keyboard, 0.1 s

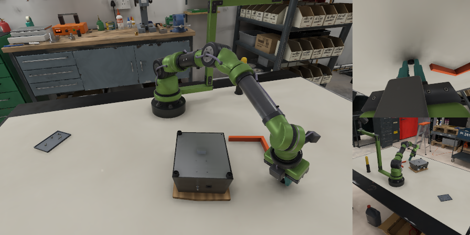R 305 484 381, 33 92 23, -57 1 82, 18. Camera 505, -2 56 83, 100 4 0

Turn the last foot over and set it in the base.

> d1 w1 k2 j3 x1
